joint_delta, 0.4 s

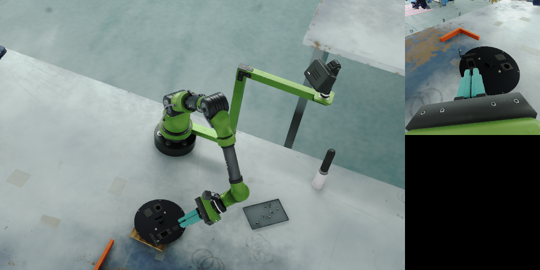R joints -51 44 2 102 -89 87 -72, 382 198 832, 56 -66 -50, -68 -71 18, 6. Camera 1297 494 2383, -64 -19 -75, -37 92 9

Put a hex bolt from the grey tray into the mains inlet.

R492546444506431513656499
